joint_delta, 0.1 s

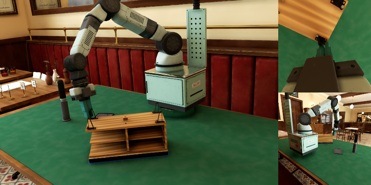R joints 30 52 30 92 -15 41 -81, 529 -72 152, 2 23 -97, 99 -14 -1, 6. Camera 1178 846 573, -69 -66 -30, -67 74 -8

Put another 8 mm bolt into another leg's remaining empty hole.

R502500500504499499499499
